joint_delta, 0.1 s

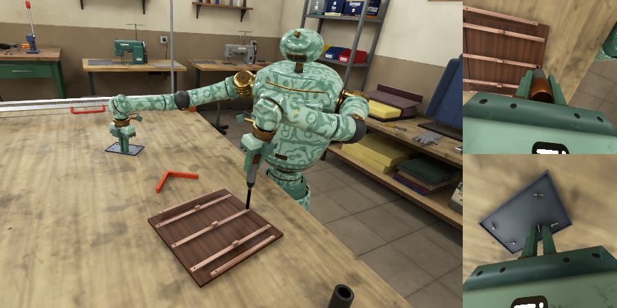R joints 61 59 -24 51 97 -117 19, 513 -634 15, 0 0 -100, 3 100 0, 11. L joints 103 9 -71 62 135 -124 -18, 600 19 183, -11 -19 -98, -90 44 1, 30. Torso joints 198. Base. Camera 1309 275 598, -81 -38 -45, -46 89 8

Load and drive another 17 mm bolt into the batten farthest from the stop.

R500500500500500499501500 L499505499509496501502470
